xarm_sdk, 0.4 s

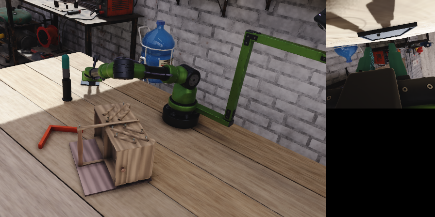R 92 -512 43, -58 -66 -49, 75 -66 0, 29. Camera 1016 626 708, -71 -51 -49, -63 77 12
arm.set_servo_cartesian([92.2, -512.0, 43.4, 179.7, 60.9, 48.4])
arm.set_gripper_position(262)

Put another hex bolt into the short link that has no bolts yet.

arm.set_servo_cartesian([87.2, -518.8, 28.1, 179.8, 60.9, 44.8])
arm.set_gripper_position(109)
